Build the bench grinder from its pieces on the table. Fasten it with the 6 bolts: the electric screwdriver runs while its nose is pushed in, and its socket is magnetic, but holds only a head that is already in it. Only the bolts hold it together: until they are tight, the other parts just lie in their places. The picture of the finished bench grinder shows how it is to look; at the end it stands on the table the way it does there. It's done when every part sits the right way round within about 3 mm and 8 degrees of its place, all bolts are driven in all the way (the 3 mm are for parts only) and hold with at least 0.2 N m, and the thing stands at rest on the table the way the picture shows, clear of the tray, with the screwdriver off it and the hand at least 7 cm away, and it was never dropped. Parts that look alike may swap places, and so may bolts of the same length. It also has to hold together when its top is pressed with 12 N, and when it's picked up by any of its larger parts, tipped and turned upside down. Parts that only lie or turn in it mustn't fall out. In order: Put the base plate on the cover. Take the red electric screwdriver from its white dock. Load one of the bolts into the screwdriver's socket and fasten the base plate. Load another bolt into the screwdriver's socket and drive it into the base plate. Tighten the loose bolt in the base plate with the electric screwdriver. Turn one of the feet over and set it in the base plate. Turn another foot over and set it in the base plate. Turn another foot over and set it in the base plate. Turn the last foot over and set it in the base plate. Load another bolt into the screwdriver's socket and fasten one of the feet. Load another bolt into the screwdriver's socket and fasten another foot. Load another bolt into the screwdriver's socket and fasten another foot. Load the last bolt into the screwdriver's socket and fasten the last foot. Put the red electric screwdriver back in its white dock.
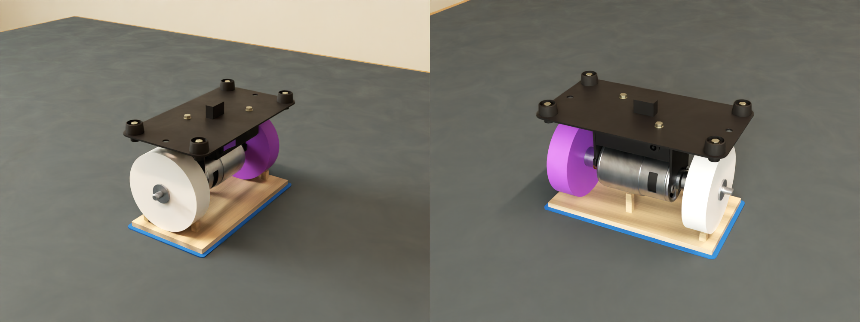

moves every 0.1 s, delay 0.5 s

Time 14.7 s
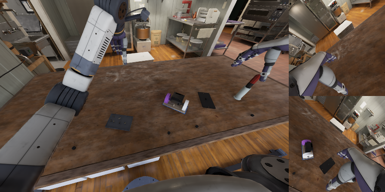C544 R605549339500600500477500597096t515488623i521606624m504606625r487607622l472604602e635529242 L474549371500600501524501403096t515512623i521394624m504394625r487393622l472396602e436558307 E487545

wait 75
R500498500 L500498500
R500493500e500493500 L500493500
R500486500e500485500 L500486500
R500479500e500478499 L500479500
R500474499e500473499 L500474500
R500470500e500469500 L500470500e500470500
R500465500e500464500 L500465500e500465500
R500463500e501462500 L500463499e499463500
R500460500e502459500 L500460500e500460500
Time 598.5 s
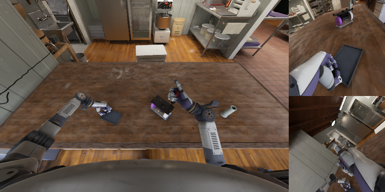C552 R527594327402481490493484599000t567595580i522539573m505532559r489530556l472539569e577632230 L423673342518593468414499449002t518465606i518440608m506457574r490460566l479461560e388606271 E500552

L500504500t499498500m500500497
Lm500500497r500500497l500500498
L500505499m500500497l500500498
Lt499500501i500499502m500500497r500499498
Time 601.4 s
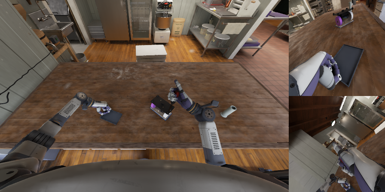C552 R527594327402481490493484599000t567595580i522539573m505532559r489530556l472539569e577632230 L423674342517593468414499449000t519460605i520448606m506455564r490458557l478459552e388606271 E500552

L500500500i502514491
Li503514491
Lt502484489
Li503514490
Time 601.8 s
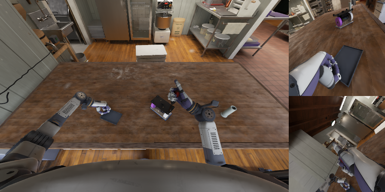C552 R527594327402481490493484599000t567595580i522539573m505532559r489530556l472539569e577632230 L423672342518593468414499449000t519458605i520449606m507455563r490457556l478458551e388605271 E500552

Li503514490
hold
L500502501
hold
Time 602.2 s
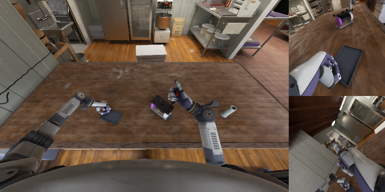C552 R527594327402481490493484599000t567595580i522539573m505532559r489530556l472539569e577632230 L423672342518593468414499449000t518458606i519449607m507455563r490457556l478458551e388605271 E500552

L500500501i503515490
L500496500
L500495500t502483489
L499496500t501486491i502512492
L499498500t501487492i502511493m500500501r500500501l500500501
Lt501489493i502509494r500501501l500501501
Lm500500502r500501502l501501502
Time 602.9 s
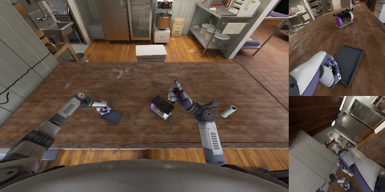C552 R527594327402481490493485599000t567595580i522539573m505532559r489530556l472539569e577632230 L423673342518593468414499449000t519458606i520449607m507455563r490457556l478458551e388605271 E500552

hold
Lm500500502
Lt501489493
hold
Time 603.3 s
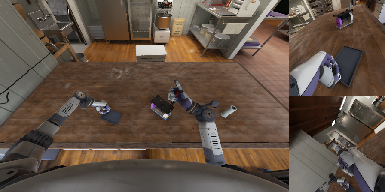C552 R527594327402481490493484599000t567595580i522539573m505532559r489530556l472539569e577632230 L423671342518593468414499449000t519458607i520449608m507455563r490457556l478458551e388605271 E500552

L500498500t501490494i502508495m500500501r500500501l500500501
L500494501t500496496i501502497m500501503r500500502
L497490504t499505499i499494500m500500504r500503504l501502506
L493488511t499508499i499491500m500500503r500502506l500502505
L490491515m500500502l500501504
L490496516t500505501m500500502r500499503l500500502
L492500512r500500502
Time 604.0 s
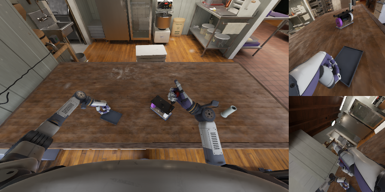C552 R527594327402481490493485599000t567595580i522539573m505532559r489530556l472539569e577632230 L423671342518593468414499449000t518458607i519449608m507456566r490458559l479459553e387605271 E500552

Lm500500502
Lm500500502
hold
Lm499500502
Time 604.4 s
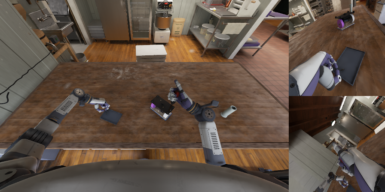C552 R527594327402481490493484599000t567595580i522539573m505532559r489530556l472539569e577632230 L421667346518593468414499449001t517465606i518441608m507456570r490460565l479461558e388603275 E500552

hold
hold
Lm500500501
L500500500
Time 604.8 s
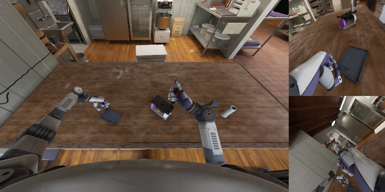C552 R527594327402481490493484599000t567595580i522539573m505532559r489530556l472539569e577632230 L419667348518593468414499449003t518466607i518440608m507456572r490460566l479461559e389603277 E500552

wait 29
L501500499500501499500
L503499499500503499500
L505499499500506499500
L506498498500508500500
L505499498500509500500
L505500498500508500500
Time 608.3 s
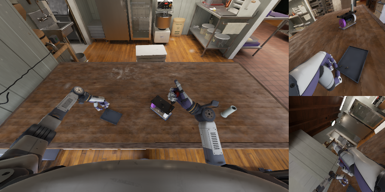C552 R527594327402481490493484599000t567595580i522539573m505532559r489530556l472539569e577632230 L419667348518593468414499449003t518466607i518440608m506456574r490460566l479461559e389603277 E500552

L504501499500505500500
hold
L500500499500501500500
hold
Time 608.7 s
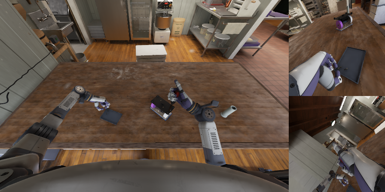C552 R527594327402481490493485599000t567595580i522539573m505532559r489530556l472539569e577632230 L421667348516593466410499456003t518466607i518440608m506456574r490460566l479461559e390603278 E500552

hold
hold
hold
hold
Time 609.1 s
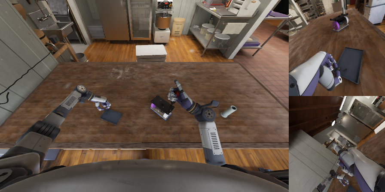C552 R527594327402481490493485599000t567595580i522539573m505532559r489530556l472539569e577632230 L422667347514593465408499461003t518466607i518440608m506456574r490460566l479461559e392602280 E500552

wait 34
L501502499500501500500
L502503497
L503504496500502500500
L502504495500502500500
L502504496500502500500
L502504495500502500500
L503504496500502500500
L502504495500502500500
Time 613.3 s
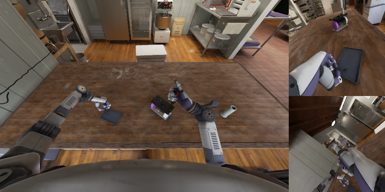C552 R527594327402481490493485599000t567595580i522539573m505532559r489530556l472539569e577632230 L422667347513593465407499463003t518466607i518440608m506456574r490460566l479461559e392603280 E500552

L502504495500502500500
L502504495500502500500
L503504496500502500500
L503504496500502500500
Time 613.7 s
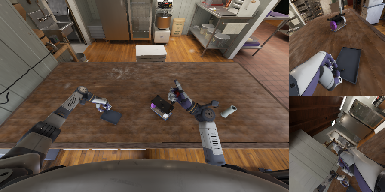C552 R527594327402481490493485599000t567595580i522539573m505532559r489530556l472539569e577632230 L423669345512593465406499465003t518466607i518440608m506456574r490460566l479461559e392604279 E500552

L502504497
L501504498
L500504499
L500504499
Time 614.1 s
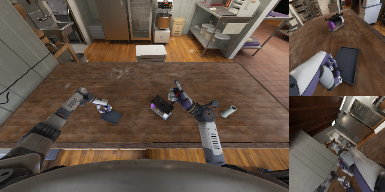C552 R527594327402481490493484599000t567595580i522539573m505532559r489530556l472539569e577632230 L424670343511593465405499468003t518466607i518440608m506456574r490460566l479461559e392604279 E500552

L500503499
L500503500
hold
L500502500
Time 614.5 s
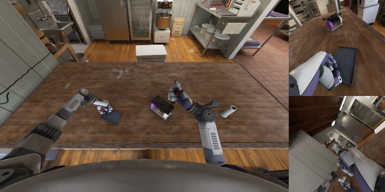C552 R527594327402481490493484599000t567595580i522539573m505532559r489530556l472539569e577632230 L425672342511593464405499469003t518466607i518440608m506456574r490460566l479461559e393605279 E500552

L500500500
hold
hold
hold
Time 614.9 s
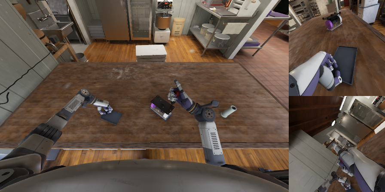C552 R527594327402481490493484599000t567595580i522539573m505532559r489530556l472539569e577632230 L425673342511593464405499469003t518466607i518440608m506456574r490460566l479461559e393605279 E500552

Lt499500500
hold
Lt500499499i500501499
L499502500t500497498i500503498m500500498r500499498l500500499
L499504500t501496498i501505498m500500497r500500497l500500497
L500506500m500500497l501500497
Lm500500497r500500497
L501505499500501500500t499498500m500500497r500500497l501499498
Li500501500m500500497l500500498
Lt499498500m500500497r500500497l500500498
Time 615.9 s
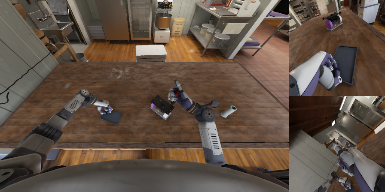C552 R527594327402481490493484599000t567595580i522539573m505532559r489530556l472539569e577632230 L424674342511593464405499469001t518465606i518441607m506456574r490460566l479461559e393605279 E500552

Lm500500497l500500498
Li500500501m500500497r500500497l500500498
Lr500499498l500499498
Lt498500501m500499499l500499499
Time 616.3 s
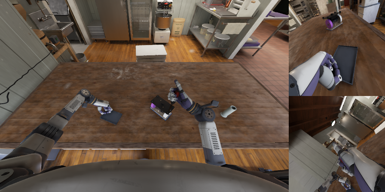C552 R527594327402481490493484599000t567595580i522539573m505532559r489530556l472539569e577632230 L424674343511593465405499469000t519462604i519445605m506456570r490460562l480461556e394605280 E500552

L500505499t499498500i500501501r499498500
Lm500499499r499498499l500499500
Ll500499499
L500504499t499497500m500500499
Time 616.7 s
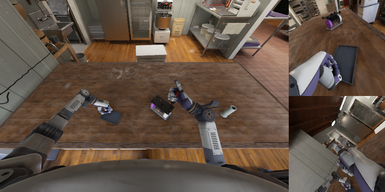C552 R527594327402481490493484599000t567595580i522539573m505532559r489530556l472539569e577632230 L424674342510593465405499470000t519461604i519446605m506456565r491460559l479460553e394605280 E500552

Lm500500499r500499499
L500505499i500501500r500499499
L500505499
hold
Li500502500
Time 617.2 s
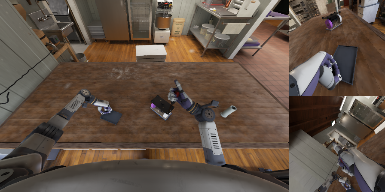C552 R527594327402481490493484599000t567595580i522539573m505532559r489530556l472539569e577632230 L424674343510593465405499470000t519461604i520447605m506455564r490458557l479459552e394605280 E500552

hold
hold
hold
Lt499497499r500500499
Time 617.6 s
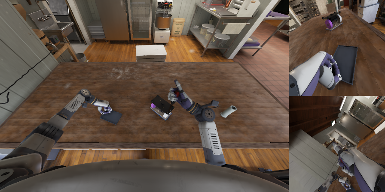C552 R527594327402481490493484599000t567595580i522539573m505532559r489530556l472539569e577632230 L424674343510593465405499470000t519460605i520447606m506455563r490457556l478458551e394605280 E500552

Le517517495
L500504499t500493497i501505498m500500501r500500501
L500501498t500488493i502510494l500500501
L500499499t501485491i503512492
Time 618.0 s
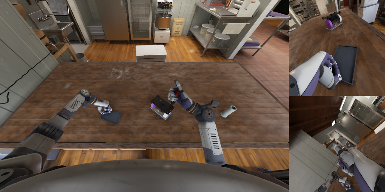C552 R527594327402481490493484599000t567595580i522539573m505532559r489530556l472539569e577632230 L424674343510593465405499470000t519460605i519447606m506455563r490457556l478458551e394605280 E500552

L501496499t501485491i503513492m500500499r500500499l500500499
L501494499l500500499
L500494499i503514491
L499496500
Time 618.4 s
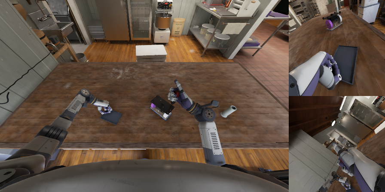C552 R527594327402481490493484599000t567595580i522539573m505532559r489530556l472539569e577632230 L424674343511593465405499470000t519460605i520447606m506455564r490457557l478458551e398609278 E500552

hold
hold
hold
hold
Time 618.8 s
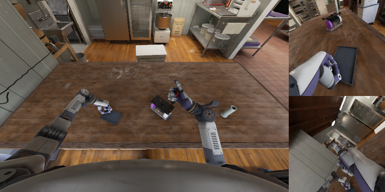C552 R527594327402481490493484599000t567595580i522539573m505532559r489530556l472539569e577632230 L425672342510593464405499470000t519459605i519447607m506455563r490457556l478458551e397609278 E500552

hold
hold
hold
hold
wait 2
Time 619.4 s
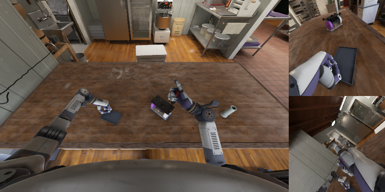C552 R527594327402481490493484599000t567595580i522539573m505532559r489530556l472539569e577632230 L424672342510593464405499470000t519459605i519447607m506455563r490457556l478458551e397609278 E500552

hold
hold
hold
hold
hold
hold
hold
hold
hold
hold
hold
hold
hold
Li503514490
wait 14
R496500499500499498500 L501499500
R490499497501496496500 L503497499
R479500493502492493500 L510494498500501500500
R468501488503488490500 L520493497501502500500
R459504482504485486500 L533493496501504500500
R455508479506483484500 L543495495501505501500
R454513476507482484500 L550497493500506501500
R457516473508481484500 L553499492500506500500
R461519470510481485500 L552501491500506499500
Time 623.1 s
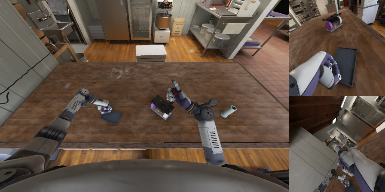C552 R523594326402486485488484598000t567595580i522539573m505532559r489530556l472539569e578632232 L426671342510593464405499470000t519459605i519447607m506455563r490457556l478458551e397609277 E500552

R465520468511481486500 L552501490501506499500
R469523467512481487500 L552502490501506500500t501486491
R473525468512482487500 L552502491501506500500
R477528469514482488500 L548505492500506499500
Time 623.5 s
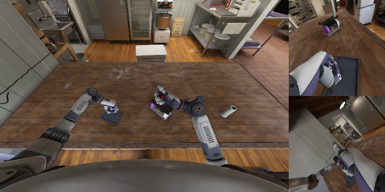C552 R505598316408508461461482590000t567595580i522539573m505532559r489530556l472539569e582631241 L443669340507593465403498477000t519459605i519447607m506455563r490457556l478458551e402613276 E500552

R478531468514481489500 L542509494500505499500
R481533468515481491500e493501508 L531513495
R485534470516481492500 L519513497500502500500
R489534472517481493500 L508510498
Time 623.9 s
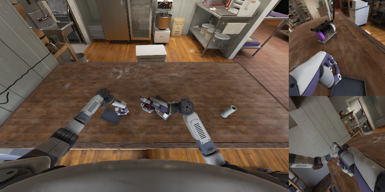C552 R493606305421527444439479576000t567595580i522539573m505532559r489530556l472539569e583630247 L461669337505594465401499484000t519459605i519447607m506455563r490457556l478458551e408616277 E500552

R493537473517481494500 L502507499
R495539475517481495500
R497542478517482496500
R499543482518482498500
